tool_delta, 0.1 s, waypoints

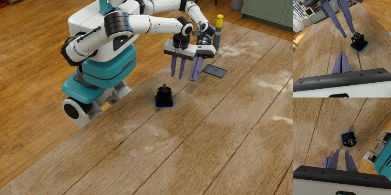R 133 834 1159, -3 99 13, -93 -7 35, 25. L 215 882 1193, -30 57 -76, -81 26 52, 4. Base. Camera 982, 0 64 77, 100 0 0

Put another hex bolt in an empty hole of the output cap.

R500500500501500499500 L515515510502511485496 B500500500
